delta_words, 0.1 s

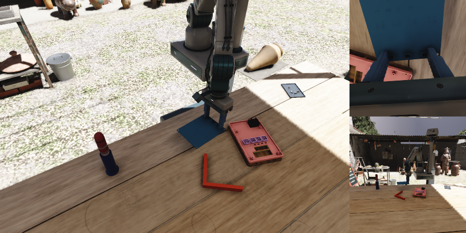R 135 571 575, -1 100 -1, -60 0 80, 64. Base. Camera 688, -1 69 72, 100 2 0

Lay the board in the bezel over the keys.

R right 52 away 8 ccw 21 close 10 B500500500
